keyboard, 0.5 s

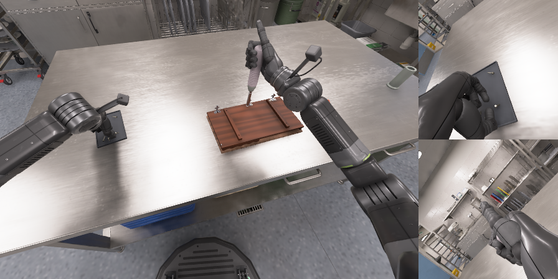R 87 252 502, -96 -5 28, 28 -14 95, 0, tips 66 95 80, 22 36 70, 5 31 63, -11 29 60, -27 38 71. L -331 473 363, 3 100 1, 56 -1 -83, 3, tips 18 -34 107, 18 -61 108, 6 -43 74, -10 -40 66, -22 -39 59. Base. Camera 489, 1 81 58, 100 -1 0

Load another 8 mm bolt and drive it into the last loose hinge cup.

R> f2 L> d5 f3 w4 q1 x1
